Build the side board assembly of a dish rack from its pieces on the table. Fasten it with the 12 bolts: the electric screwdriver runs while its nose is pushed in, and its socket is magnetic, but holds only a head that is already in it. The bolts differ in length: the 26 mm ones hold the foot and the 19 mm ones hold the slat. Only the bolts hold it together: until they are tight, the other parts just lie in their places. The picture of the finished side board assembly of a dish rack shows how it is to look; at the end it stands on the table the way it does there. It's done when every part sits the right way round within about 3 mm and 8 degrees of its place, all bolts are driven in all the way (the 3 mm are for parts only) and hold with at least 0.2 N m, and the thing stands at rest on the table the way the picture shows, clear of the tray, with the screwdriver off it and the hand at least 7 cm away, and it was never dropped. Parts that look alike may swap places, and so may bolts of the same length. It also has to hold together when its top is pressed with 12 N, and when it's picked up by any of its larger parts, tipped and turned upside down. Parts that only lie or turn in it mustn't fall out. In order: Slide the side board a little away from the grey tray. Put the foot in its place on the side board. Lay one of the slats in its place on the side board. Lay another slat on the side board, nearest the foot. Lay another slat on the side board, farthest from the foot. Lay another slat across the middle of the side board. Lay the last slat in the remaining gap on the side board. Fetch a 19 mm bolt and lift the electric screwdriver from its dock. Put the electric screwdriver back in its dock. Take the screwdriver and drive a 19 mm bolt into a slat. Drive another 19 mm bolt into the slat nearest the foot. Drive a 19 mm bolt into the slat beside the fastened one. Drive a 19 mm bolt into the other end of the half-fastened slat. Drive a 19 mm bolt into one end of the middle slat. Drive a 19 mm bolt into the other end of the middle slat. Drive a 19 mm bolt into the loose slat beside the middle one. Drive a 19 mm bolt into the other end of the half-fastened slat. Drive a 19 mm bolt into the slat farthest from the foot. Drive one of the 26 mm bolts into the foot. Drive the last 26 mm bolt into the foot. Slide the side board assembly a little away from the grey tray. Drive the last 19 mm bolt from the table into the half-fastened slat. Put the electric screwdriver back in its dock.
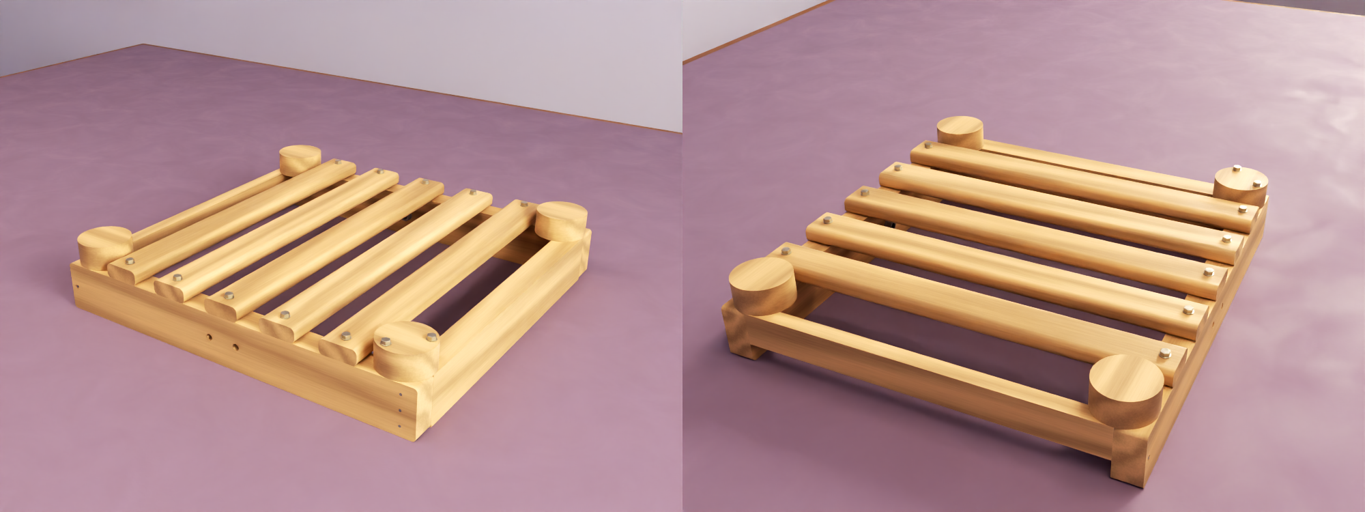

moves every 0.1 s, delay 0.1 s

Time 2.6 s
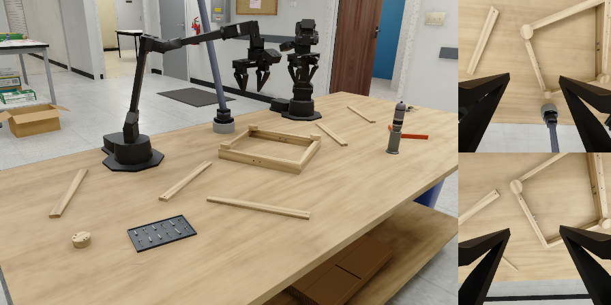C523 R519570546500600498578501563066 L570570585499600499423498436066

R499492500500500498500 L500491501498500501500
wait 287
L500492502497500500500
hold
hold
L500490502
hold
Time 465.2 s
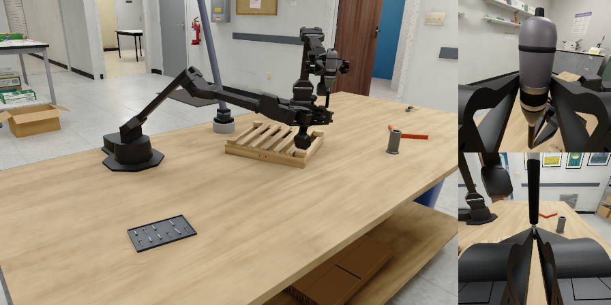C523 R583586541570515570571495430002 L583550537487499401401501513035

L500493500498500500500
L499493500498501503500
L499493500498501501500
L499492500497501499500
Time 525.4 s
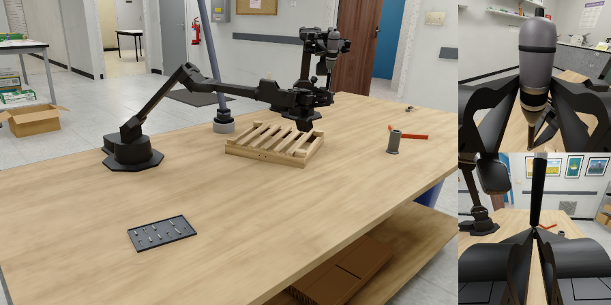C523 R583570543570510570571493430002 L583535535492509401400500508035

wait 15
L503469514
L502467517494500498500
L502466519
hold
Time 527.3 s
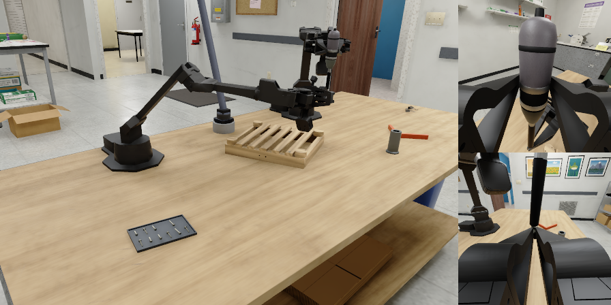C523 R583570544570510571571493430002 L583534536492509401400501508035

hold
hold
hold
L502466514493500500500
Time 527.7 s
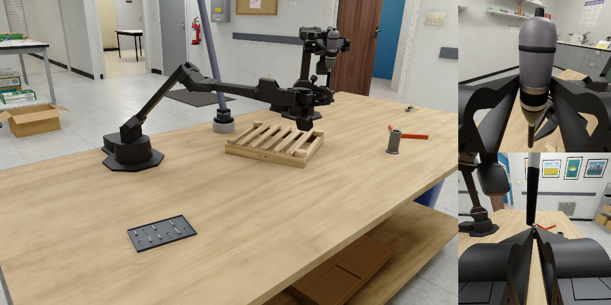C523 R583569542571509570570493429002 L583535537492510401400502508035

hold
hold
hold
hold
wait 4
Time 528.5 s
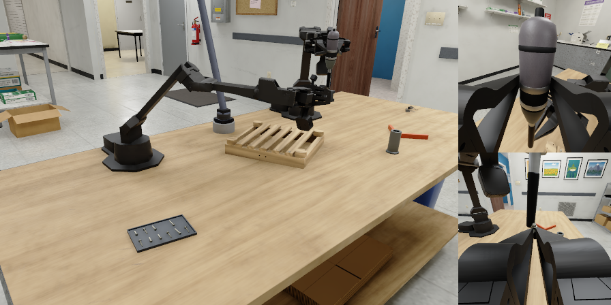C523 R583568542571509570570493429002 L583535537492510401400502508035

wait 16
R494464501 L501458517492500500500
R496469502500500494500 L501449520490500501500
R497471502 L501454516
L500468507491500502500
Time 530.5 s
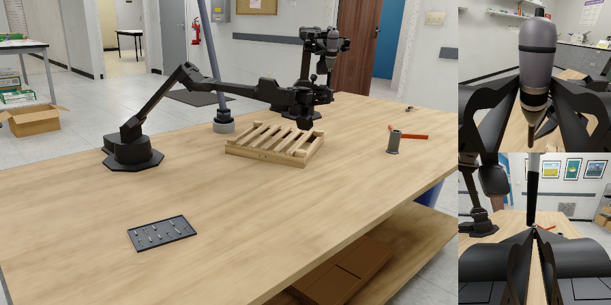C523 R583568542571508570570493429002 L583533538492509401400502508035

L499476503
L499478502493500501500
hold
L499484503
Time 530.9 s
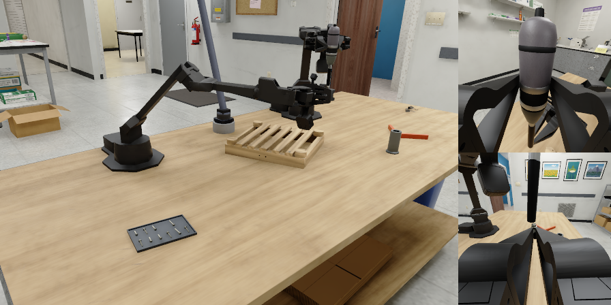C523 R583568542571508570570492429002 L583532537493506400400502507035

hold
hold
hold
hold
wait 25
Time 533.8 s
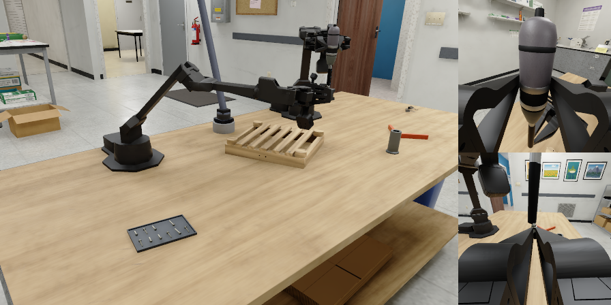C523 R583567542571508570570492429002 L583532537493506400400502508035

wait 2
L499481505
L500468511493500501500
L500457517491500501500
L500465512492500501500
L499476506494500501500
L499479505
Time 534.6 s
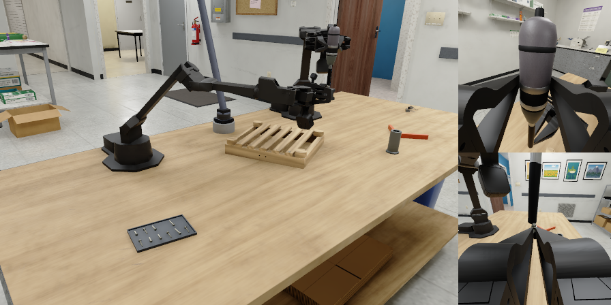C523 R583567542571508570570492429002 L583531537493505400400502507035

R497475502
hold
L498481505495501500500
hold
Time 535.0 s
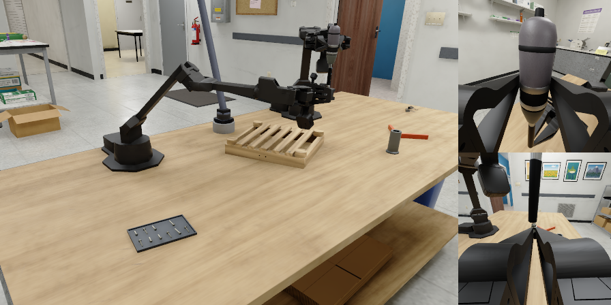C523 R583567542571508570570492429002 L583531537493504400400501507035

hold
hold
hold
hold
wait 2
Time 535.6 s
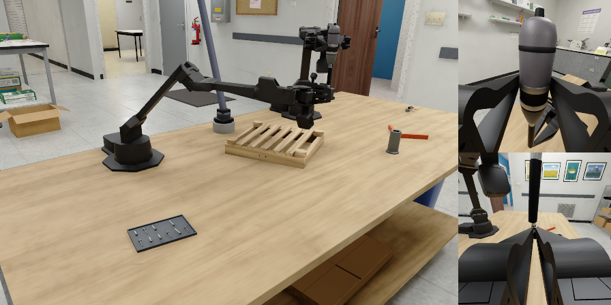C523 R583567542571508570570492429002 L583531537493504400400502507035

hold
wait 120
L500482505
R497476502500500495500 L500479505
L502472508494500502500
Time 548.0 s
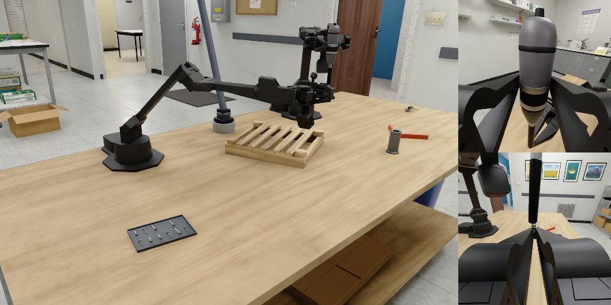C523 R583567542571508570570491429002 L583531537493504400400502508035

R496474502 L505462515489500507500
R493470501500500494500 L509457520484500513500
R488462499499500493500 L515463524478500522500
R483457496499500492500 L521468528474500528500
